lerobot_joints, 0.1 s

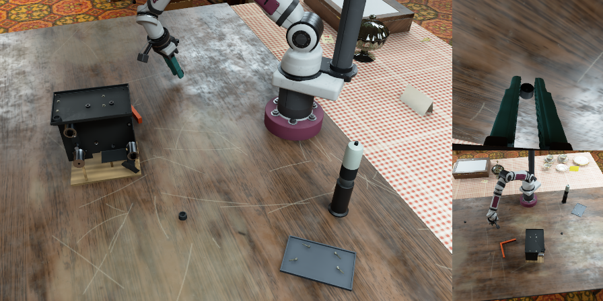R joints 85 51 90 -42 61 116, -48 -418 33, -35 13 -93, -34 -94 0, 17. Camera 1024 250 795, -68 -31 -66, -42 91 1
{"j1.pos": 85.3, "j2.pos": 50.8, "j3.pos": 89.9, "j4.pos": -41.9, "j5.pos": 60.5, "j6.pos": 116.4, "grip.pos": 22}

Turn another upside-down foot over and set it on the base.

{"j1.pos": 85.0, "j2.pos": 46.3, "j3.pos": 92.7, "j4.pos": -40.0, "j5.pos": 59.6, "j6.pos": 115.2, "grip.pos": 14}
